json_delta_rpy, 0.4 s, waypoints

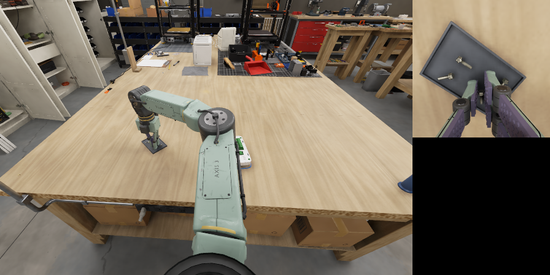R 803 278 20, 0 0 -100, -15 -99 0, 8. Base. Camera 240 4 567, 75 3 -66, 5 -100 0

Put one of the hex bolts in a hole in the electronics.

{"arm": {"position": {"x": 7.4, "y": -3.2, "z": 35.6}, "rotation": {"roll": 0.3, "pitch": -1.2, "yaw": -0.3}, "grip": 0.05}, "base": {"forward": -0.1, "left": 0.0, "turn_left": 0.0}}
